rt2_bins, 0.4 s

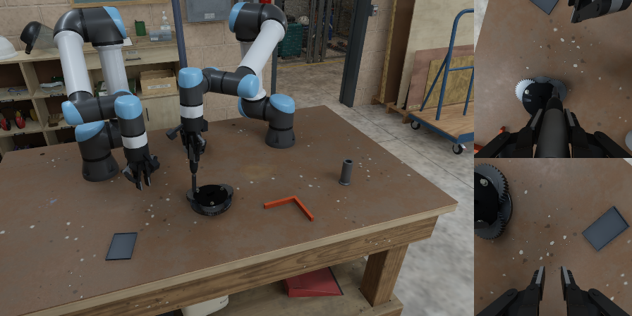R 414 -249 150, 0 1 -100, 54 -84 -1, 24. L 382 -65 203, 5 -6 -100, -93 -37 -3, 34. Camera 1419 -227 825, -81 25 -52, 30 95 -1

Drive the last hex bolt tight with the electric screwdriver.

0 128 128 128 128 128 128 182 128 128 124 128 128 128 182
